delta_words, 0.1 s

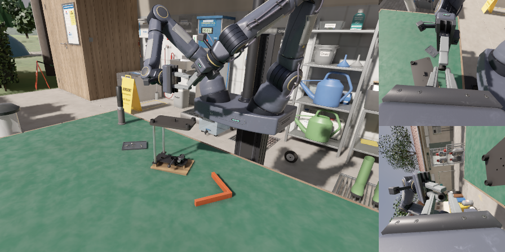R -1 165 865, 75 -1 -66, 1 100 0, 32. L 17 164 847, -53 71 47, 66 1 75, 17. Base. Camera 501, 1 37 93, 100 -3 0

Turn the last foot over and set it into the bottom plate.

R left 1 tipaway 0 close 32 L right 0 close 17
